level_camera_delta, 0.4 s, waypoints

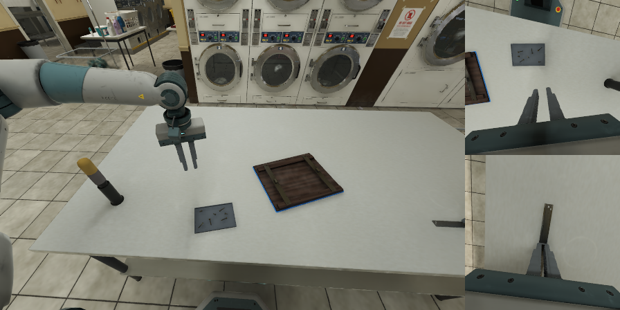R 840 591 264, 0 100 0, 5 0 100, 7. L -146 430 394, 0 100 0, -96 0 -29, 21. Base. Camera 610, 0 70 72, 100 0 0

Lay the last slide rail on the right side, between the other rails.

R488467504500495500493 L500500500 B500500500
